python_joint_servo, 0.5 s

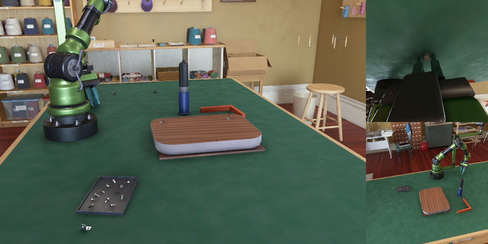R joints -54 43 47 115 -69 80 -22, 45 306 18, 26 -33 -91, 78 62 0, 22. Camera 200 -1078 375, 15 94 -32, 99 -16 -1
arm.servo_j([-0.943, 0.751, 0.814, 2.007, -1.208, 1.403, -0.386])
arm.gripper.move(0.022)

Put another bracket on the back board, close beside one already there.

arm.gripper.move(0.008)
